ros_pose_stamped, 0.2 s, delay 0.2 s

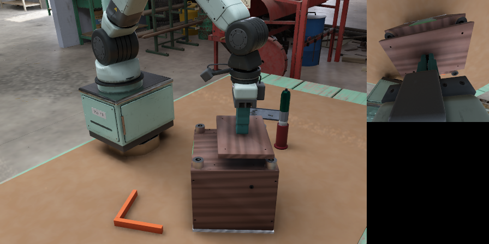R 497 -54 244, -1 -1 -100, 61 -79 0, 7. Camera 890 -694 634, -61 66 -45, 75 66 -4
pose: {position: {x: 0.4972, y: -0.0542, z: 0.2436}, orientation: {x: 0.947, y: 0.321, z: -0.006, w: 0.005}}
gripper: {position: 0.0075}

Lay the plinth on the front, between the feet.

pose: {position: {x: 0.4976, y: -0.0542, z: 0.2420}, orientation: {x: 0.948, y: 0.318, z: 0.001, w: 0.003}}
gripper: {position: 0.0000}
